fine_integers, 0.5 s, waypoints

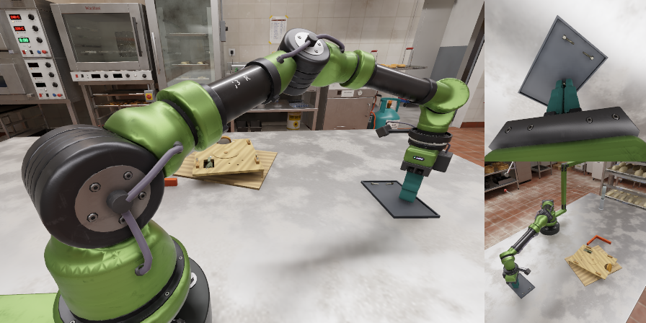R 254 -520 17, 0 0 -100, 68 -73 0, 6. Camera -174 -122 314, 90 -2 -43, -3 -100 -1
25423,-51994,1734,29238,11451,-37,601

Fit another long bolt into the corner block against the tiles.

25602,-52019,1504,29238,11452,-37,323
